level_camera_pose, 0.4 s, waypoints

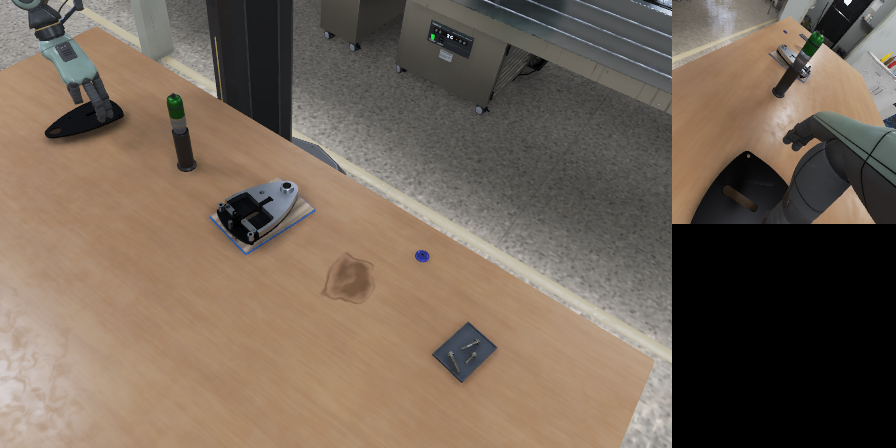R -559 905 1117, -9 99 9, 70 13 -70, 115, tips 19 -13 147, 31 125 149, 8 126 150, -13 49 79. Base. Camera 998, 6 77 63, 100 -7 0
R360726529491599509570513430115t500500500i500500500m500500500r500500500 B500500500

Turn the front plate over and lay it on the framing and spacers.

Ri499500500
